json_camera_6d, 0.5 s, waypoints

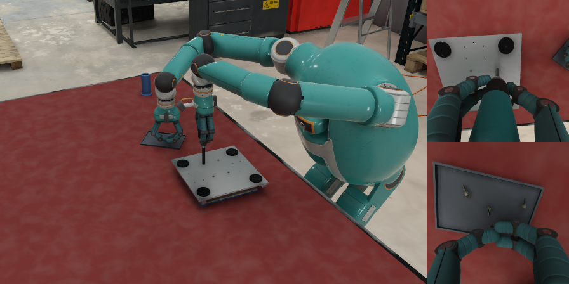R -165 -1 1733, -1 86 51, 100 -3 7, 0, tips 0 -6 128, 12 4 130, -12 3 130. L -32 -20 1512, -1 86 51, -32 -49 81, 22, tips 0 20 145, 12 -19 146, -12 -20 146. Base. Camera 913, 2 -86 -52
{"right": {"position": [-0.165, -0.001, 1.733], "rotation": [-0.077, -0.514, 0.855, 0.997, -0.027, 0.074], "gripper": 0.000, "thumb": [0.000, -0.006, 0.128], "index": [0.012, 0.004, 0.130], "middle": [-0.012, 0.003, 0.130]}, "left": {"position": [-0.032, -0.020, 1.512], "rotation": [-0.948, 0.153, -0.281, -0.319, -0.487, 0.813], "gripper": 0.022, "thumb": [0.000, 0.020, 0.145], "index": [0.012, -0.019, 0.146], "middle": [-0.012, -0.020, 0.146]}, "base": [0.000, 0.000, 0.000]}

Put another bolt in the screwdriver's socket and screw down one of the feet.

{"right": {"position": [-0.160, -0.007, 1.723], "rotation": [-0.145, -0.473, 0.869, 0.989, -0.064, 0.130], "gripper": 0.000, "thumb": [0.000, -0.005, 0.127], "index": [0.012, 0.003, 0.128], "middle": [-0.012, 0.002, 0.129]}, "left": {"position": [-0.032, -0.023, 1.510], "rotation": [-0.948, 0.155, -0.279, -0.319, -0.488, 0.813], "gripper": 0.007, "thumb": [0.000, -0.013, 0.127], "index": [0.012, 0.004, 0.136], "middle": [-0.012, 0.007, 0.133]}, "base": [0.000, 0.000, 0.000]}
